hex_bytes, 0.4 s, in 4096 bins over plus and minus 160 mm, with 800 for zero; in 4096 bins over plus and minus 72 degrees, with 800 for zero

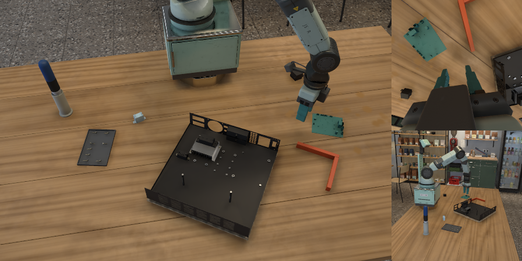R 327 790 736, -1 100 1, -57 0 -82, 41. Camera 892, -2 76 64, 100 2 0

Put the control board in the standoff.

B214CE8B07FA8056908F3
